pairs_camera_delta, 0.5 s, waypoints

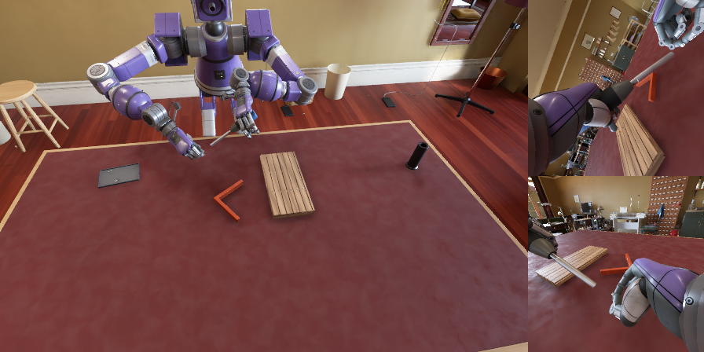R -240 -88 1058, 56 41 72, 40 63 -67, 0, tips 18 41 105, 19 53 107, 7 45 63, -11 43 56. L -47 -167 1041, 43 84 34, 17 -45 88, 0, tips 19 -68 114, 22 -75 125, 5 -43 121, -13 -61 121. Base. Camera 789, 2 -68 -73

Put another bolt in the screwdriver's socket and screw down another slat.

R: position x=+17 y=-11 z=+0 rotation rx=+3.7 ry=+5.6 rz=-1.1 thumb thumb_x=+1 thumb_y=+3 thumb_z=-2 index index_x=+1 index_y=-4 index_z=-2 middle middle_x=+0 middle_y=+0 middle_z=+0 ring ring_x=+0 ring_y=+0 ring_z=+0 | L: position x=+0 y=-1 z=+0 rotation rx=+0.0 ry=-0.2 rz=+0.1 thumb thumb_x=+3 thumb_y=-25 thumb_z=-21 index index_x=+0 index_y=+10 index_z=-2 middle middle_x=+0 middle_y=+6 middle_z=-3 | base forward=+0 left=+0 turn_left=+0.0
